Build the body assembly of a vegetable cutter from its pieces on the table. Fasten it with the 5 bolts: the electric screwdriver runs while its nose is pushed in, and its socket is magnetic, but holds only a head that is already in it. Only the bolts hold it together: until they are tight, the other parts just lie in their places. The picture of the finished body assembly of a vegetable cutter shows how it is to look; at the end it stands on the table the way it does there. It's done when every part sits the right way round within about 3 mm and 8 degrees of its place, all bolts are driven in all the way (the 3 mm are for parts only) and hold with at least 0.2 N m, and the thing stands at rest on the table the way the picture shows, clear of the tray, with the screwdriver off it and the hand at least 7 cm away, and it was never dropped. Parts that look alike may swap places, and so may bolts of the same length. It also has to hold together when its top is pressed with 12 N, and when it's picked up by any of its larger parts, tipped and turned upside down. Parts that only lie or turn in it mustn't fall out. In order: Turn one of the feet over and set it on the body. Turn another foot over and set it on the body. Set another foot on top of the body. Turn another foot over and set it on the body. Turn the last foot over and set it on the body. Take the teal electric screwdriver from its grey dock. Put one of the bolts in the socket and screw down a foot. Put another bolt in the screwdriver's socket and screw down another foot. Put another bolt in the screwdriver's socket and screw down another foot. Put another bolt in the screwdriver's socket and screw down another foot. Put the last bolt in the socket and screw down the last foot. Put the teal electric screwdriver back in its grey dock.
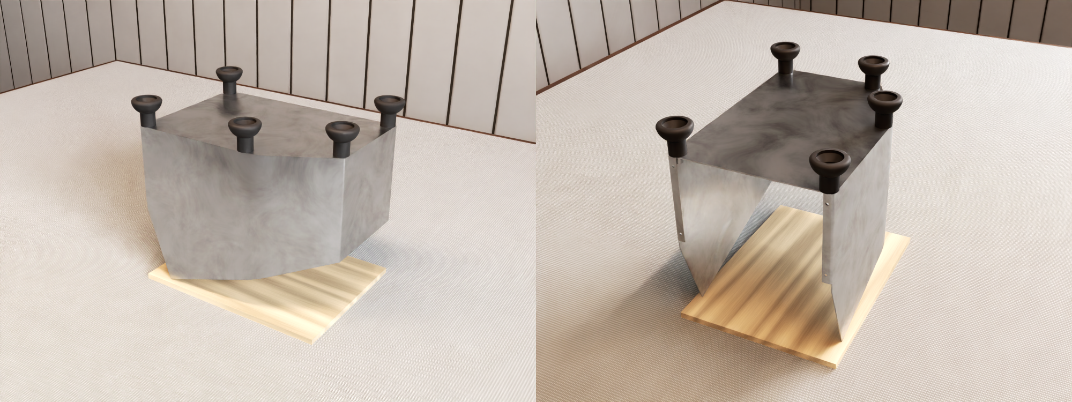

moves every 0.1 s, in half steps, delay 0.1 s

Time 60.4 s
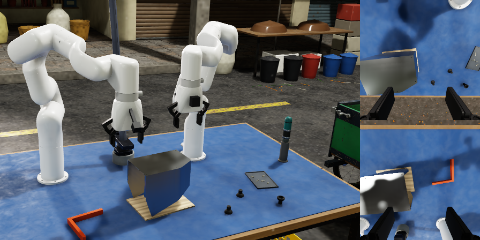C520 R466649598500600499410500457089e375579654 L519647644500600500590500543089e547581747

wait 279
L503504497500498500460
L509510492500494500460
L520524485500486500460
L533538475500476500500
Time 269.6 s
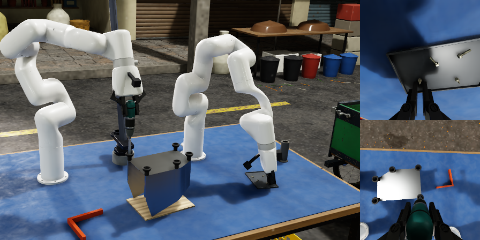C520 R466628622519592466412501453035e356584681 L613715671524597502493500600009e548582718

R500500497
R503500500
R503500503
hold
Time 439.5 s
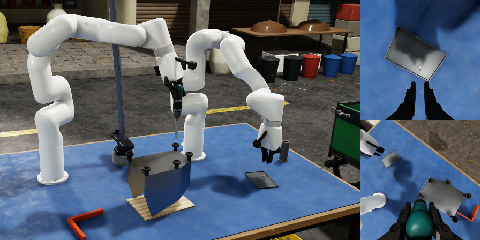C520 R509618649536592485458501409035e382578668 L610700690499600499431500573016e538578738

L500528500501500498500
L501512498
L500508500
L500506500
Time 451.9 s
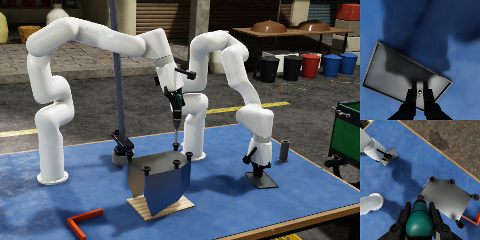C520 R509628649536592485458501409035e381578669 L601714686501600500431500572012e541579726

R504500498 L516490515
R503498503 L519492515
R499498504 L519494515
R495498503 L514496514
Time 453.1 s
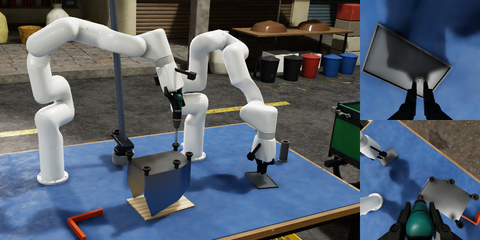C520 R509628649536592484458501409035e381578668 L605712690501600500431500572012e542579728

R503500497
R504500501
hold
R499500502
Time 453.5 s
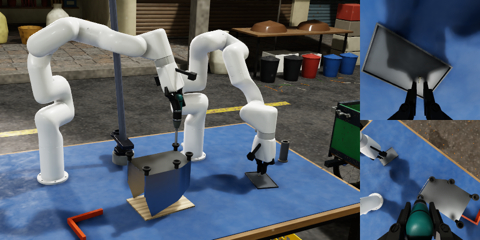C520 R510628649535592485458501409035e382578668 L605712690501600500431500572012e542579728

hold
R497500500
hold
hold
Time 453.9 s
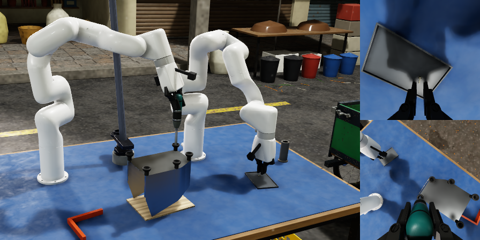C520 R509628649536592485458501409035e381578668 L605712690501600500431500572012e542579728

hold
hold
hold
hold
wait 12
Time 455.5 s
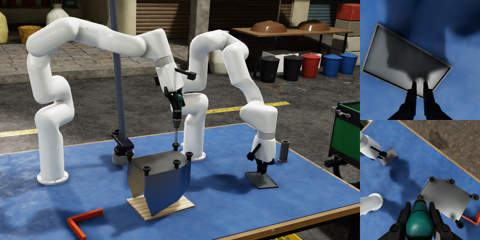C520 R509628649536592485458501409035e381578668 L605712690501600500431500572012e542579728

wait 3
L500500500500500500497
L500500500500504500500
L501502498500506500500
L503504500499510502500
L503506500499512502500
L502506501500510500500
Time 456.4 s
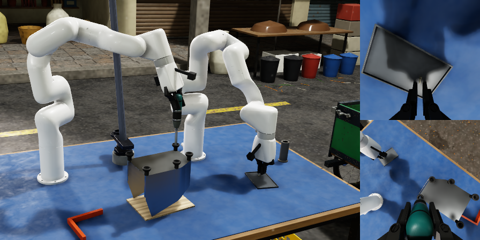C520 R509628649536592485458501409035e381578668 L606713690500600500434500575009e542579727

L500506500500506500500
L500508500500504500500
L503510500500504500500
L503510500
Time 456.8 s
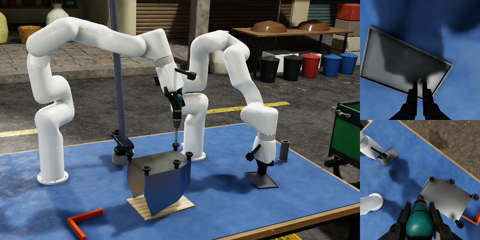C520 R509628649536592485458501409035e381578668 L606714690500600499438500578009e543580725

L500508500
L500504500
L500504500
hold
L500504500500500500495
L500504500500500500495
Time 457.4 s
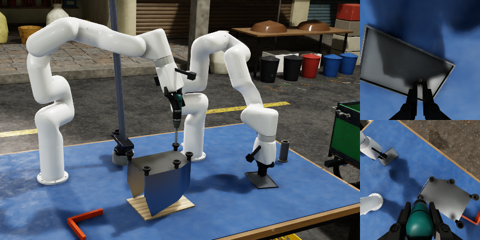C520 R509628649536592485458501409035e381578668 L606715690500600500439500579009e543580723

L500504500500500500495
hold
L498504499500500500494
L498498499
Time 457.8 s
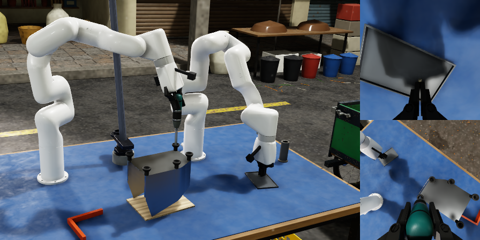C520 R509628649536592485458501409035e381578668 L606715690500600500438500579002e543580723

hold
L500504500
hold
hold
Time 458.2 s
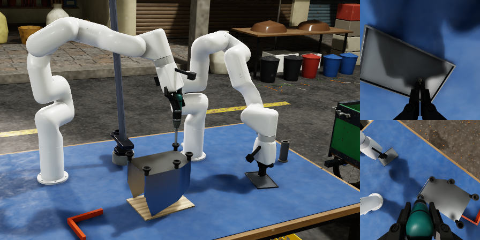C520 R509628649536592485458501409035e381578668 L606715690500600500439500579001e543580723

hold
hold
hold
hold
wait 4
